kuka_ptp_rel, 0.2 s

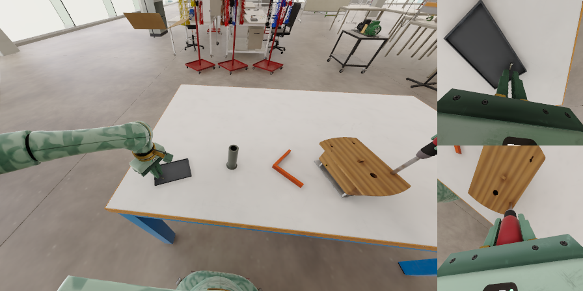R joints 93 70 -62 72 134 -138 -7, 496 -554 1017, 2 2 -100, 86 -51 1, 35. L joints 86 56 -97 109 102 -89 146, 458 276 794, 0 0 -100, -91 42 0, 8. Torso joints 262. Base. Head 6 48. Camera 176 8 1295, 67 6 -74, 10 -100 0

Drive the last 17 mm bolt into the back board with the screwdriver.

R: GRIP(24.2)
L: PTP_REL {A1 -0.49, A2 -0.27, A3 -0.10, A4 -0.14, A5 -0.64, A6 0.45, A7 0.10}
L: GRIP(9.1)
